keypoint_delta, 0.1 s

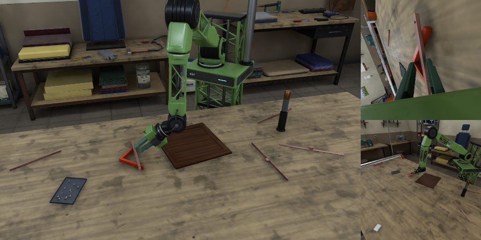R -210 833 1163, -79 61 -5, 58 77 26, 25. Base. Camera 874, 0 50 87, 100 1 0

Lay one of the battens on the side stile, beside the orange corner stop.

R487489492509521533525516541 B500500500
